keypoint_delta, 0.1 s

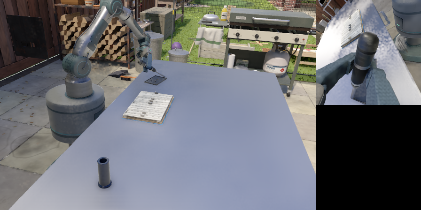R -60 591 1673, 8 64 -76, -56 66 50, 26. Base. Camera 668, 2 45 89, 100 -4 0

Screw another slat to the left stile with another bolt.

R494492499485518513515483486
